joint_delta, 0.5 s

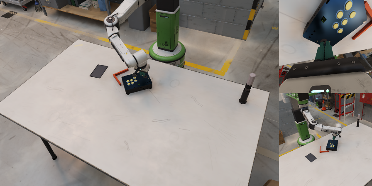R joints 16 78 -104 73 -87 92 51, 756 180 872, -31 -18 -93, 14 -98 14, 6. Torso joints 453. Base. Camera 1733 795 1897, -57 -39 -73, -48 87 -9

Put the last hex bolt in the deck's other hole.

R415492520394488467257498
